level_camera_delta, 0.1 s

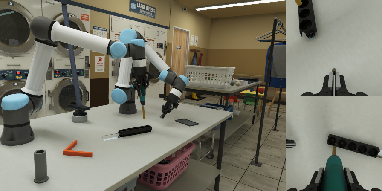R -1 189 1228, 12 99 8, -67 14 -73, 32. L 146 360 1370, -48 82 -31, -34 15 93, 2. Camera 1196, 1 17 99, 100 -4 0

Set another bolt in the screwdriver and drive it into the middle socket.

R492491511503473483490 L461500471499487521498
